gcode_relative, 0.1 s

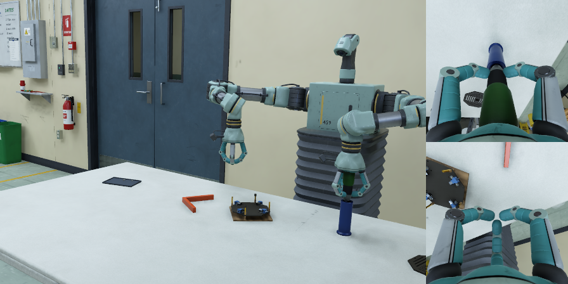R 443 -300 150, 0 1 -100, -87 -50 0, 10, tips 0 -13 133, 11 7 133, -11 6 133. L 493 183 131, -2 1 -100, -81 -58 2, 23, tips 0 20 132, 16 -12 132, -17 -8 132. Base. Camera 1812 568 538, -80 -57 -18, -58 81 3

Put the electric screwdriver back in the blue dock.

T1 G91 G1 X0.0 Y0.0 Z0.0 A0.0 B0.0 C0.0 S10.2
T2 G91 G1 X0.0 Y-0.1 Z-2.5 A0.0 B0.0 C0.0 S8.5
